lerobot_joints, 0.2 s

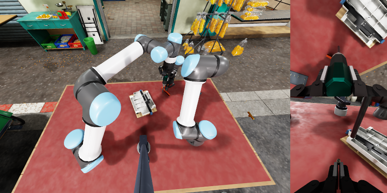R joints -7 35 88 60 71 -1, 499 -256 104, -79 43 -43, 40 90 17, 2. L joints 48 33 51 82 90 18, 441 -199 318, -3 1 -100, 50 87 -1, 33. Camera -89 -5 852, 56 -4 -83, -6 -100 0
{"right_j1.pos": -6.6, "right_j2.pos": 35.1, "right_j3.pos": 88.2, "right_j4.pos": 60.5, "right_j5.pos": 70.7, "right_j6.pos": -0.9, "right_grip.pos": 2, "left_j1.pos": 47.6, "left_j2.pos": 33.2, "left_j3.pos": 50.7, "left_j4.pos": 81.9, "left_j5.pos": 89.6, "left_j6.pos": 17.6, "left_grip.pos": 39}

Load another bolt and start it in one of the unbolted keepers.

{"right_j1.pos": -5.4, "right_j2.pos": 36.1, "right_j3.pos": 88.2, "right_j4.pos": 58.2, "right_j5.pos": 68.0, "right_j6.pos": 5.8, "right_grip.pos": 0, "left_j1.pos": 47.6, "left_j2.pos": 33.1, "left_j3.pos": 50.7, "left_j4.pos": 82.0, "left_j5.pos": 89.7, "left_j6.pos": 17.6, "left_grip.pos": 0}
